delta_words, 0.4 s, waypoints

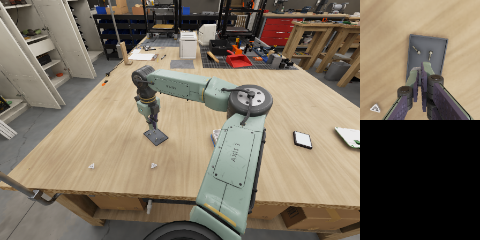R -132 477 498, -1 100 0, 65 1 76, 3. Base. Camera 558, 0 66 75, 100 0 0

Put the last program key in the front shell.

R right 146 up 2 away 2 ccw 15 close 3 B500500500
